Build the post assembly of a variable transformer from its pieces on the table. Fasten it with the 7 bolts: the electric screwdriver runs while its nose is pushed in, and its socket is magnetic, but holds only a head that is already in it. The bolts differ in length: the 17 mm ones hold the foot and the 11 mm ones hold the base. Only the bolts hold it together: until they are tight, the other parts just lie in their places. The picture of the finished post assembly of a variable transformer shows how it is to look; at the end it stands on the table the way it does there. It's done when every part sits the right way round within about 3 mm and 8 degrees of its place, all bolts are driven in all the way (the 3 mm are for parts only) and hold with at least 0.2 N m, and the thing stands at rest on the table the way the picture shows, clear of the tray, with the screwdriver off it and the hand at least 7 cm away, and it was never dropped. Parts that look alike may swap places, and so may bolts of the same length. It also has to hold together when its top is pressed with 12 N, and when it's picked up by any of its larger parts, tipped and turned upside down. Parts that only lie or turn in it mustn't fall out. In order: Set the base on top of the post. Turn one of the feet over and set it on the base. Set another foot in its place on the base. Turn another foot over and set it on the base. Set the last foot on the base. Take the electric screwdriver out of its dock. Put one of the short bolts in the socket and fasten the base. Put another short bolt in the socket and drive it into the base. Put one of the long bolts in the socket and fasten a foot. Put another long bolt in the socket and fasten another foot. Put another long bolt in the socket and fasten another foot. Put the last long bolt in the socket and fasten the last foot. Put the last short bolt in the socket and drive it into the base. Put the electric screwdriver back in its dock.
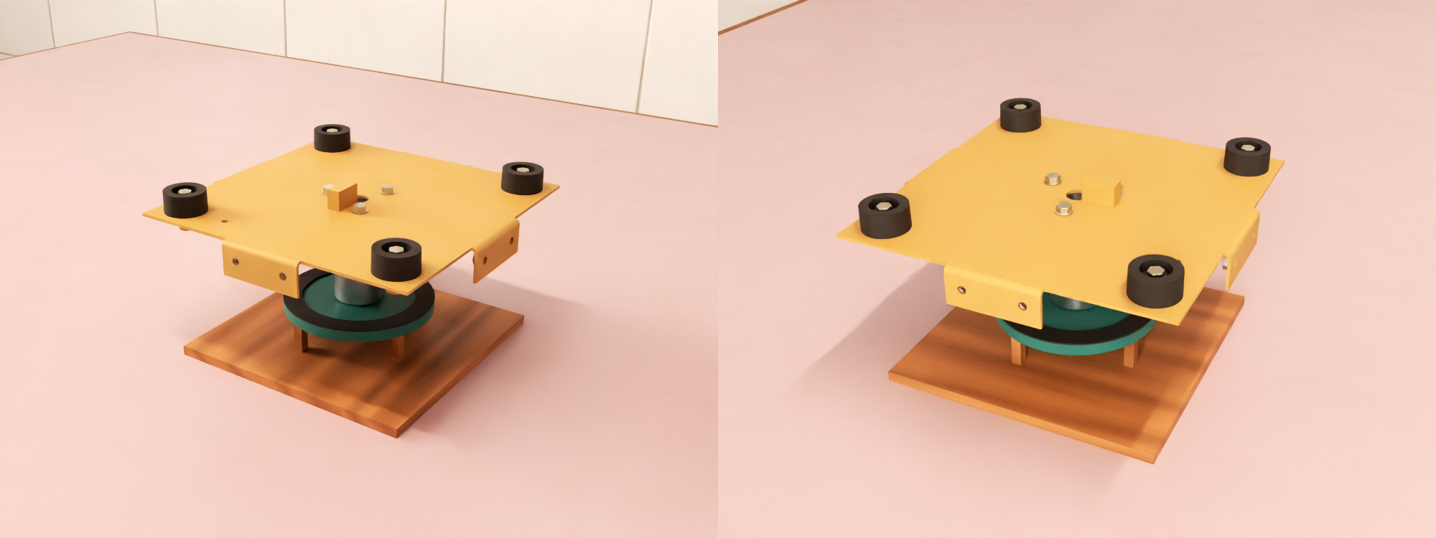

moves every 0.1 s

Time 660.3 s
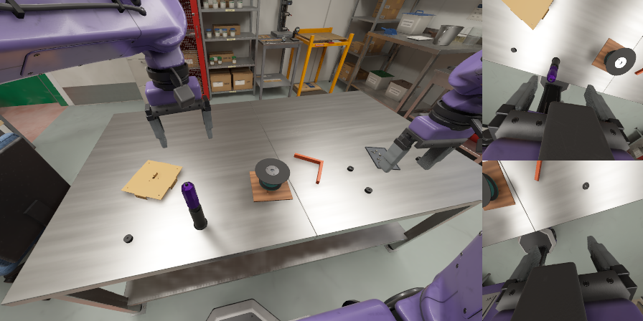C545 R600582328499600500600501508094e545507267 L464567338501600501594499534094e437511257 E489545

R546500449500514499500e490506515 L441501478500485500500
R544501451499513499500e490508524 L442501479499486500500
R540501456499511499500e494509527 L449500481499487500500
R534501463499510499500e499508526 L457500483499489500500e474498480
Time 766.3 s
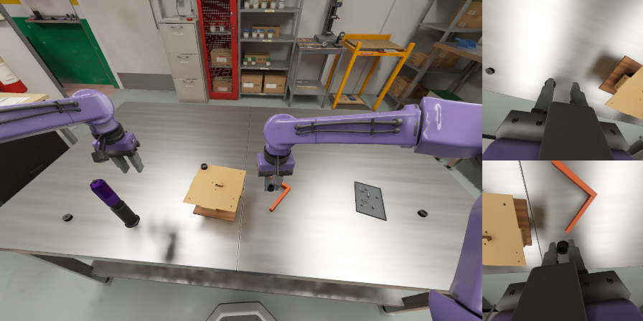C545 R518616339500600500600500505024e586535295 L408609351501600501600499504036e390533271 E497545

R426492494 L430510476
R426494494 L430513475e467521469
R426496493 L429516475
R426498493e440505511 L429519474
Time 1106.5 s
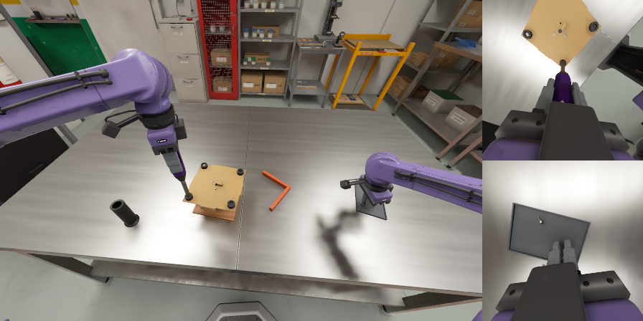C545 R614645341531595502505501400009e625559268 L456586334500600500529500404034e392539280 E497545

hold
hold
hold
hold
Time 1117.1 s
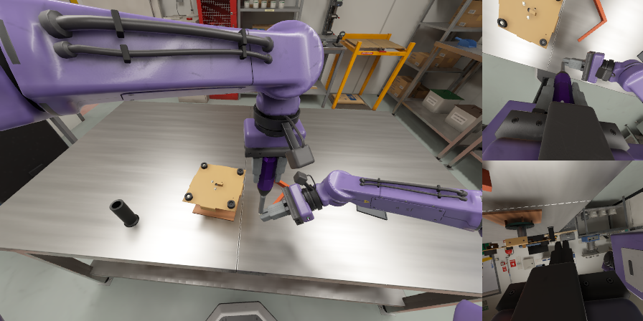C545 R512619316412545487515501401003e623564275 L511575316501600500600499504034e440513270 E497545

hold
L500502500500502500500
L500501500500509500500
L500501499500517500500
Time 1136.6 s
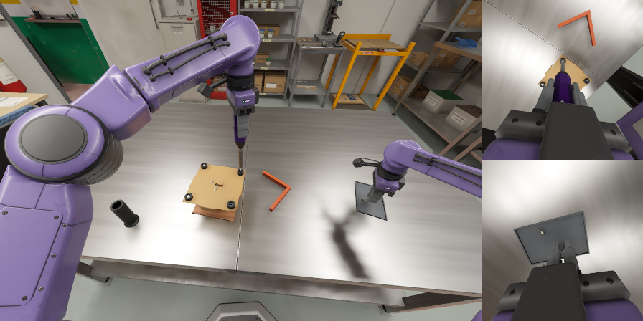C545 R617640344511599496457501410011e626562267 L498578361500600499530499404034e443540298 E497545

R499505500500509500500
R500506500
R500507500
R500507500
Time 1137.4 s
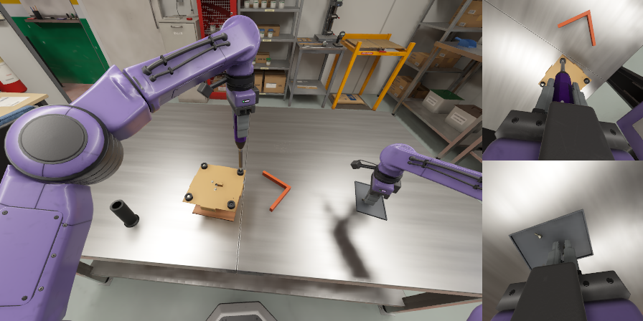C545 R617645344511599495450501413011e625561269 L498578361501600499530499404034e443540298 E497545

R499505499
R499504500
R500502500
hold
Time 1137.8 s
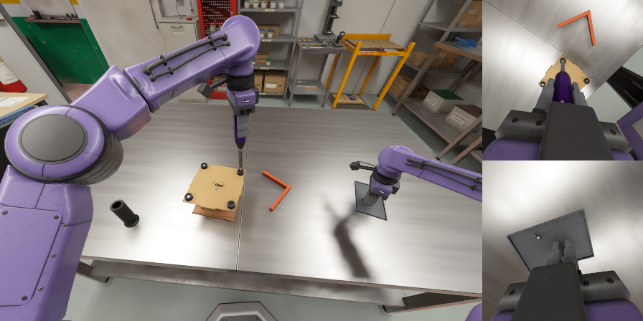C545 R617646344511599495450501413011e625561270 L498578361501600499530499404034e443540298 E497545

hold
hold
hold
hold
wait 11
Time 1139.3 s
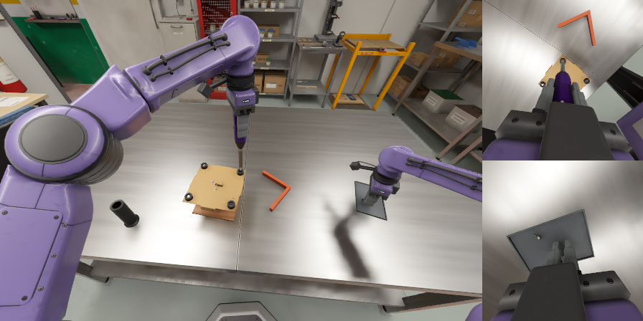C545 R617646344511599495450501413011e625561270 L498578361501600499530499404034e443540298 E497545

hold
hold
hold
hold
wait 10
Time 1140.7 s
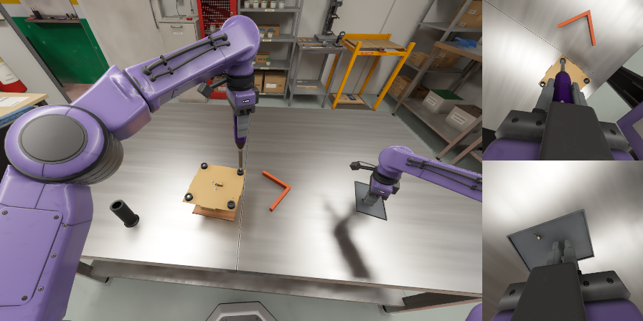C545 R617646344511599495450501413011e625561270 L498578361501600499530499404034e443540298 E497545

hold
hold
hold
hold
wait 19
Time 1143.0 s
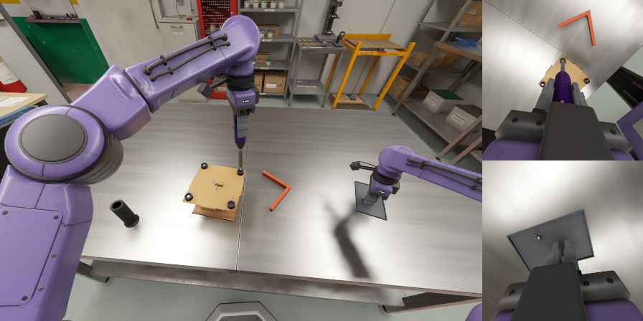C545 R617646344511599495450501413011e625561270 L498578361501600499530499404034e443540298 E497545

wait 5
L499500500
L499502499
L498504499
L498505499
L499504499
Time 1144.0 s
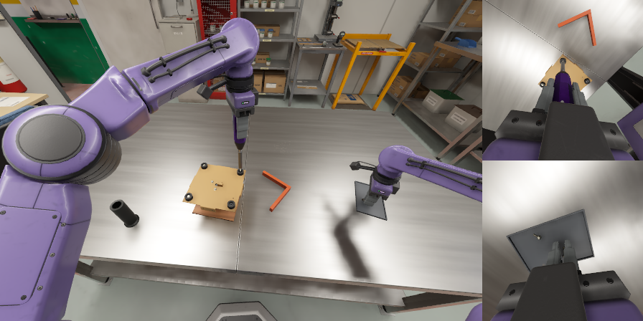C545 R617646344511599495450501413011e625561270 L497579360501600499530499404034e442540299 E497545

L499504500
L500503500
L500503500
L500502500
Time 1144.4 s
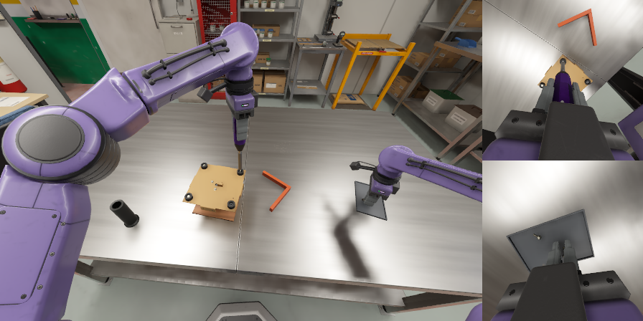C545 R617646344511599495450501413011e625561270 L497581361501600499530499405034e441540299 E497545

L500502500
L500501501
hold
L500501500
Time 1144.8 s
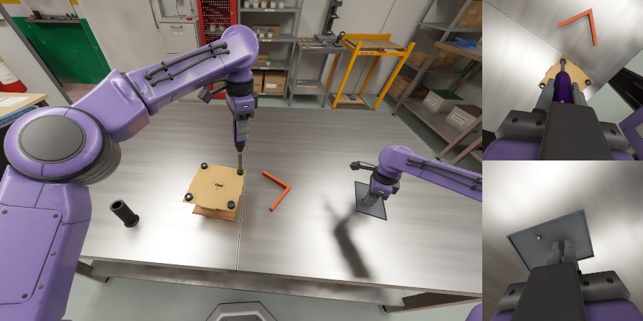C545 R617646344511599495450501413011e625561270 L497582361501600499530499405034e441541299 E497545

Le498504502
L500502499
L500502499
L500502500
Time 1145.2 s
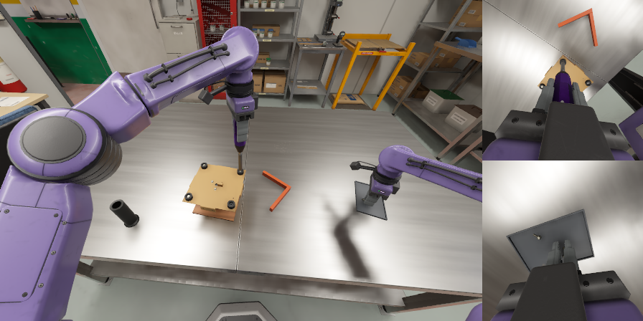C545 R617646344511599495450501413011e625561270 L497583361500600499530499404034e441542300 E497545

L500502500
L500502500
L500499500
hold
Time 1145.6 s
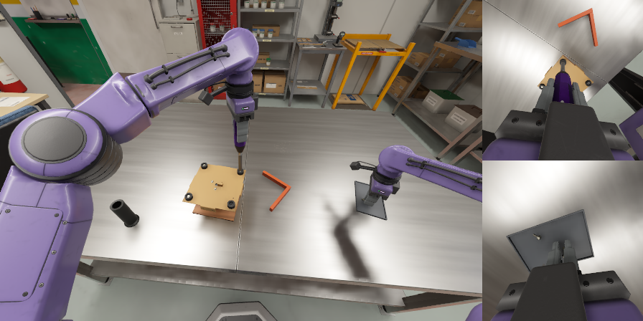C545 R617646345511599495450501413011e625561270 L497583361500600499530499405034e441542300 E497545

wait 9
L500498499
hold
hold
hold
hold
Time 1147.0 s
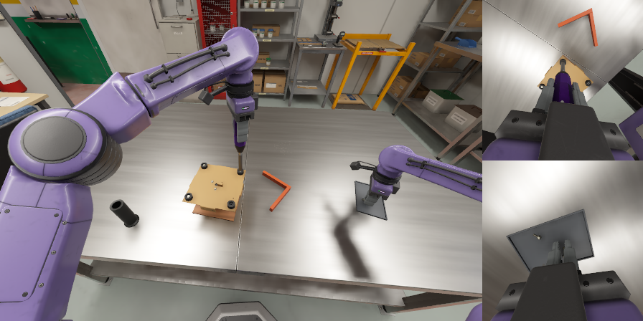C545 R617646344511599495450501413011e625561270 L497583361500600499530499404034e441542300 E497545

L500499499
L500500499
L500502500
L500502500
hold
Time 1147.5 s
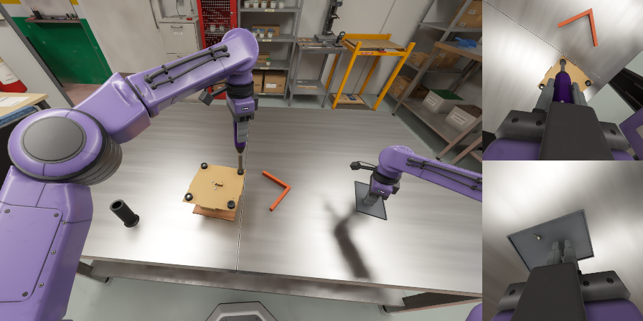C545 R617646344511599495450501413011e625561270 L497583361501600499530499404034e441542300 E497545

L500499500
hold
hold
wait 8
L500499499
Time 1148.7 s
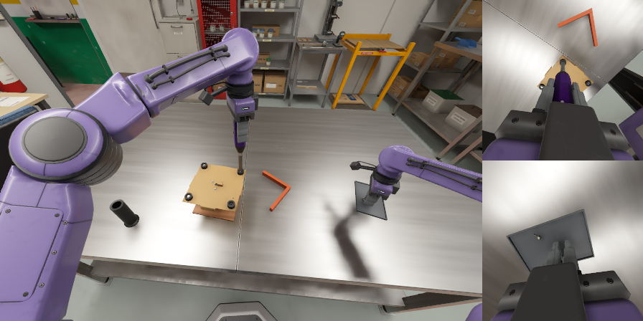C545 R617646344511599495450501413011e625561270 L497583361500600499530499404034e441542300 E497545

L500501499
L500503500
L500504500
L500506500
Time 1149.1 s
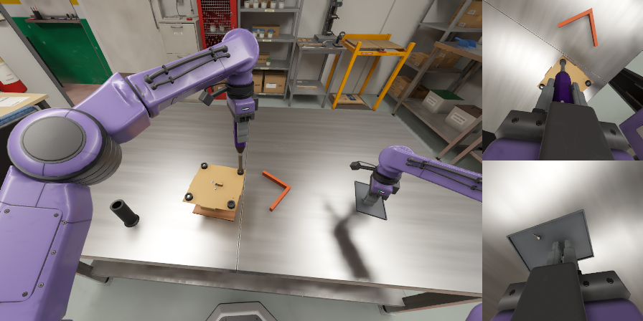C545 R617646345511599495450501413011e625561270 L497583361500600500530499404034e441542300 E497545

L500506501
hold
L500505501
hold
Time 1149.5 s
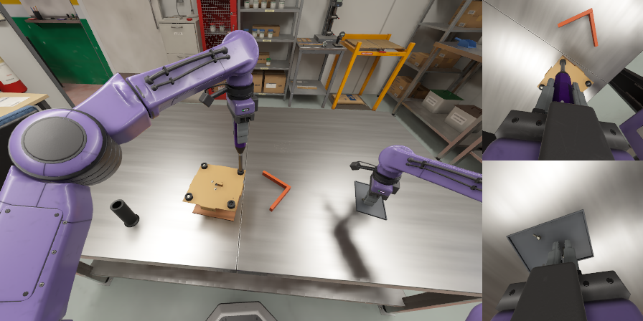C545 R617646345511599495450501413011e625561270 L497584361501600499530499405034e441542300 E497545

hold
hold
L500505501
hold
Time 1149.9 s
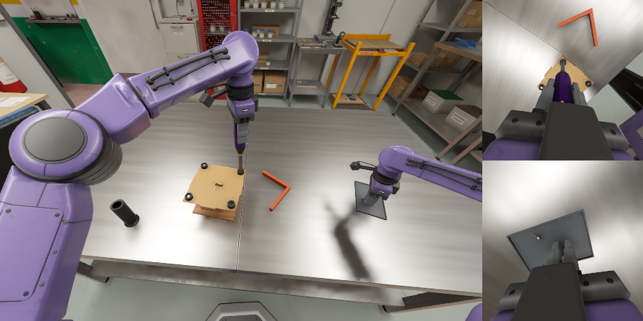C545 R617646345511599495450501413011e625561270 L497584361501600499530499405034e441542300 E497545

L500505500
hold
hold
L500505501
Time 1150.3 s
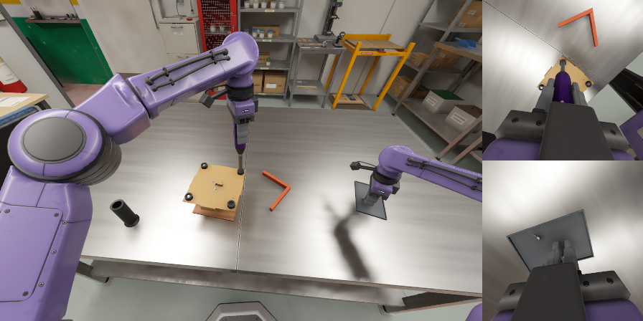C545 R617646345511599495450501413011e625561270 L497584361501600500530499405034e440542300 E497545

hold
hold
hold
hold
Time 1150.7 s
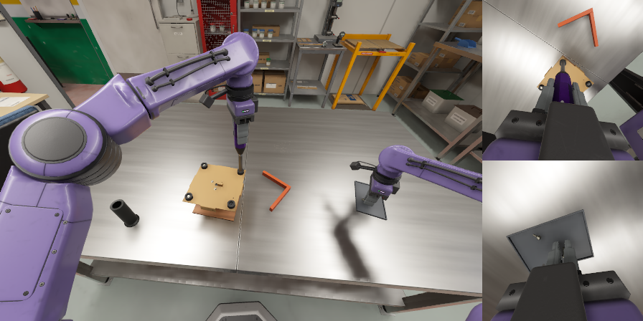C545 R617646345511599495450501413011e625561270 L497585361501600499530499405034e440542300 E497545

hold
L500505500
hold
hold
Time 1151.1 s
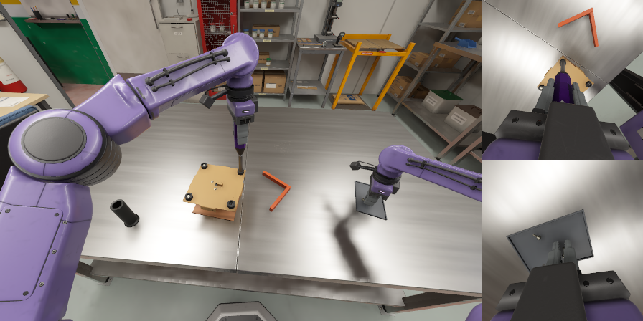C545 R617646345511599495450501413011e625561270 L497585361501600500530499405034e440542300 E497545

hold
L500505501
hold
hold
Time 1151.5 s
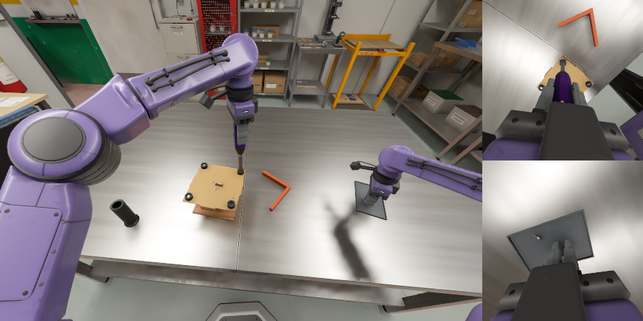C545 R617646345511599495450501413011e625561270 L497585361501600499530499405034e440542300 E497545

L500505500
hold
L499505500
hold
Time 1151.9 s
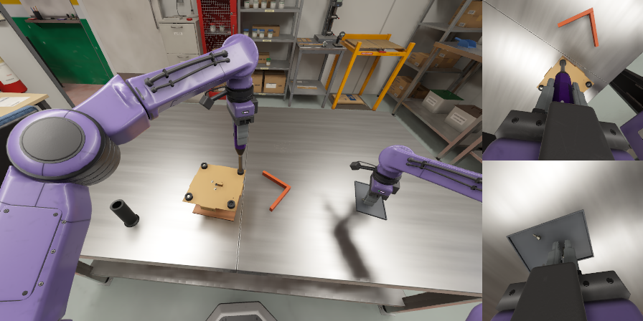C545 R617646345511599495450501413011e625561270 L497585361501600500530499405034e440542300 E497545

hold
hold
hold
L500504500
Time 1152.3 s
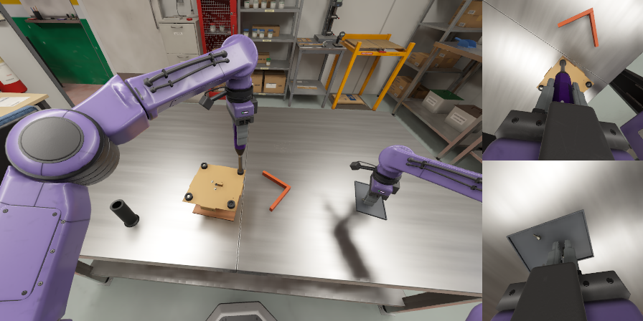C545 R617646345511599495450501413011e625561270 L497585361501600500530499405034e439542300 E497545

hold
L500504500
hold
hold
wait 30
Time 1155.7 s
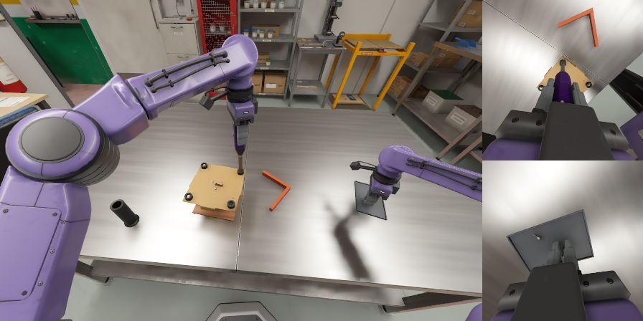C545 R617646345511599495450501413011e625561270 L497585361501600500530499405034e439542300 E497545

R500500500500500500489
hold
hold
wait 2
R499496501 L500501501
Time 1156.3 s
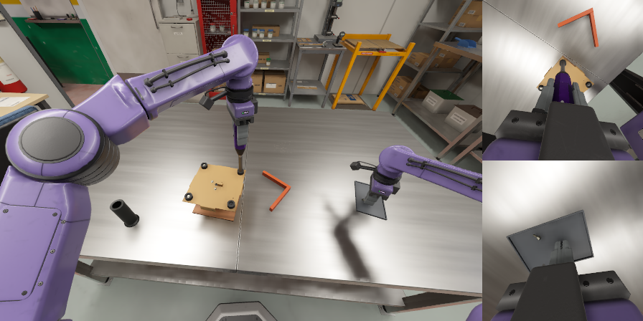C545 R617646344511599495450501413003e625561270 L497585361501600500530499405034e439542300 E497545

R499491501 L499497501
R491484499499498504500 L500491500
R480479495499496509500 L500486500
R462476490498493516500 L502479494501496501500
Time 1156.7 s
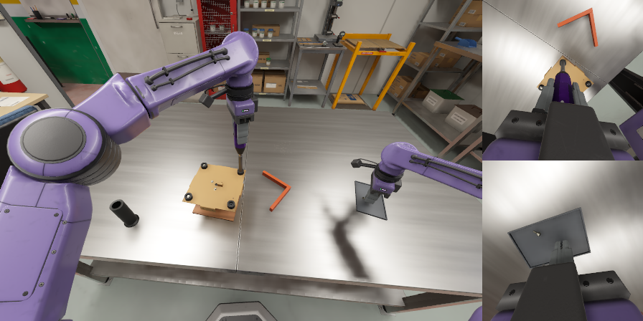C545 R615642344508600495452499412003e625561268 L497584361501600499530499404034e441542300 E497545

R445475485498490522500e507508485 L505470486501489500500
R433476482499488527500 L510467471501478500500
R426478481499487531500 L514468458500467500500
R424480480500487532500 L517472448500458500500e492463473
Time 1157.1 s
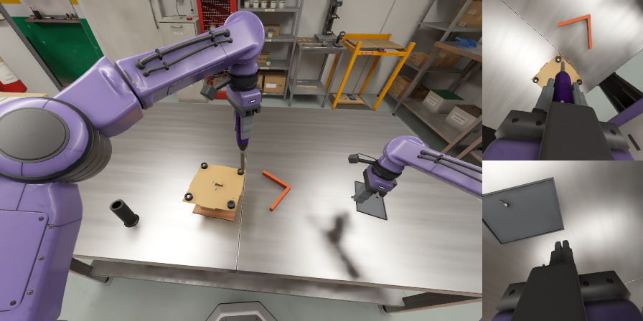C545 R597635339484598493464487408003e627563263 L500575355501600500546500411034e441535295 E497545

R423482479501487533500 L517476442500452500500
R423483478503487533500 L518482438499449500500
R423484477504488533500 L518486436499448500500
R423485477505488533500 L518492437499448500500e501466458
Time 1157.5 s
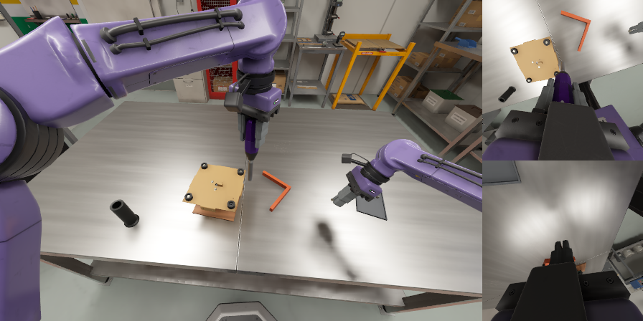C545 R574630333453588490483480404003e629568261 L506569337500600500584500446034e439523285 E497545

R423485478505489533500 L518498440500450500500
R423485479506490533500 L515504449500457500500
R424485480507491533500 L512510459500465500500
R425485480508492532500 L508512472499476500500
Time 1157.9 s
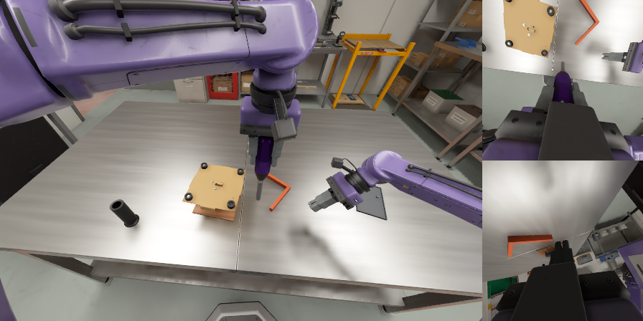C545 R550625326428568487501483402003e629569261 L510569321500600501600500491034e440514273 E497545

R426486481508494531500 L505513483499485500500
R428488481508495530500 L502509491
R431490482508496528500e492504525
R439492484507498523500
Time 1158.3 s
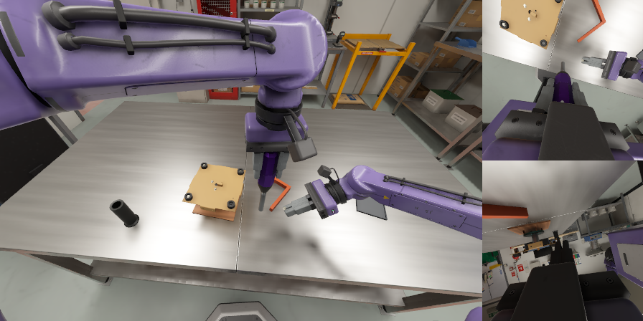C545 R528621320411543486513493401003e627569267 L512573317500600500600500504034e441513270 E497545

R448494487506499518500
R461496491504500513500
R472497494503500508500
R482499496
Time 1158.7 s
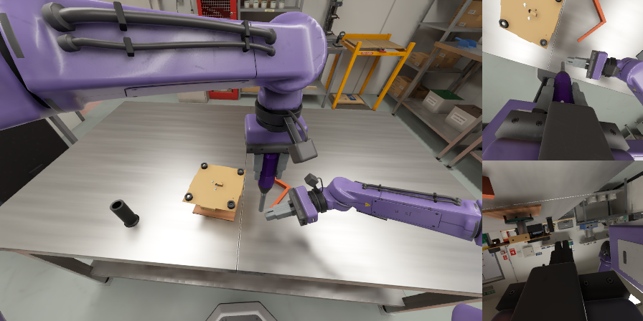C545 R514619317405529486514500401003e624570274 L512573316500600500600500504034e441513270 E497545

R490500498501500502500
R495500499500500501500
hold
L500499500
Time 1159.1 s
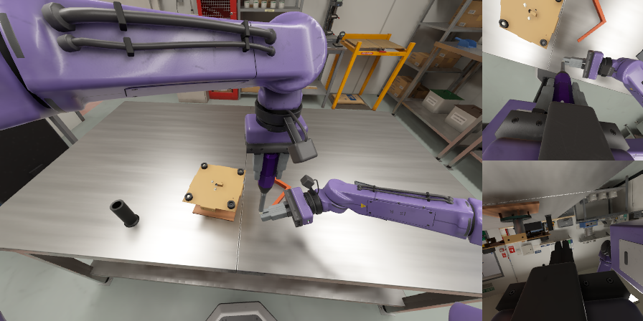C545 R511619316405527487514501401003e623570276 L512573316500600500600500504034e441513270 E497545

R500500500
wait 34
L500500500
L500502500
L500504500
